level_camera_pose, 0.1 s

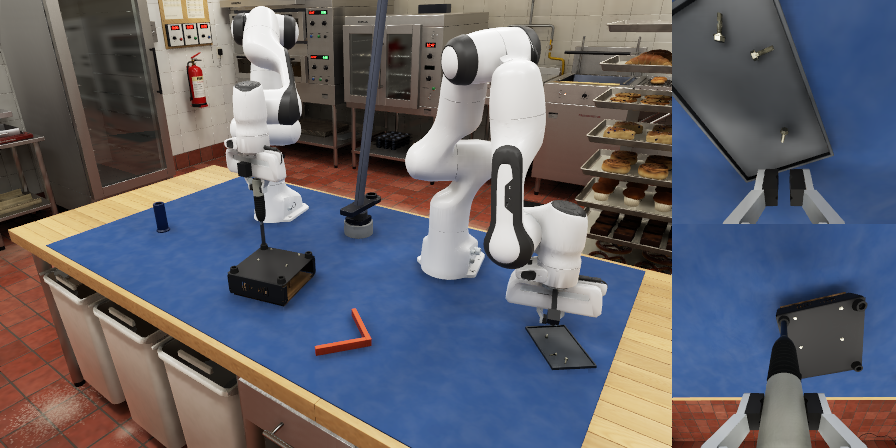R -235 453 1295, 0 100 -1, 80 -1 -61, 30. L 480 676 947, 0 100 0, -93 0 37, 9. Camera 717, -1 40 91, 100 3 0
R441613574500600499580499439030 L620669487500600500407500537009

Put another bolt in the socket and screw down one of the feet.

R441614574499600500580500439000 L619671485500600500412500547009
